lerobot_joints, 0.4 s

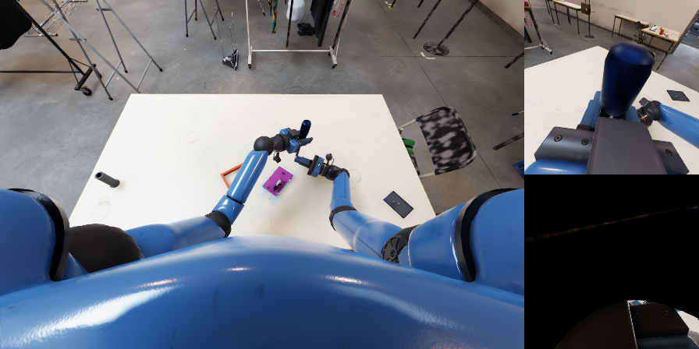R joints 23 18 46 91 -87 63, 559 -177 68, 44 90 -1, -90 44 0, 3. L joints -30 16 92 40 -48 -41, 574 -188 225, 47 -81 -34, -87 -50 0, 35. Torso joints 676. Base. Head 0 63. Camera 94 0 821, 45 0 -89, 0 -100 0
{"right_j1.pos": 23.1, "right_j2.pos": 17.7, "right_j3.pos": 45.9, "right_j4.pos": 90.6, "right_j5.pos": -87.0, "right_j6.pos": 63.4, "right_grip.pos": 3, "left_j1.pos": -29.7, "left_j2.pos": 15.6, "left_j3.pos": 92.1, "left_j4.pos": 40.2, "left_j5.pos": -47.9, "left_j6.pos": -40.6, "left_grip.pos": 37, "t1.pos": 676.1, "forward.pos": 0.0, "left.pos": 0.0, "turn_left.pos": 0.0, "pan.pos": 0.0, "tilt.pos": 63.3}

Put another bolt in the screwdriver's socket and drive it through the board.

{"right_j1.pos": 22.9, "right_j2.pos": 13.0, "right_j3.pos": 61.4, "right_j4.pos": 80.1, "right_j5.pos": -83.5, "right_j6.pos": 75.2, "right_grip.pos": 4, "left_j1.pos": -29.7, "left_j2.pos": 15.6, "left_j3.pos": 92.2, "left_j4.pos": 40.2, "left_j5.pos": -48.0, "left_j6.pos": -40.5, "left_grip.pos": 1, "t1.pos": 676.2, "forward.pos": 0.1, "left.pos": 0.1, "turn_left.pos": 0.0, "pan.pos": 0.1, "tilt.pos": 63.3}
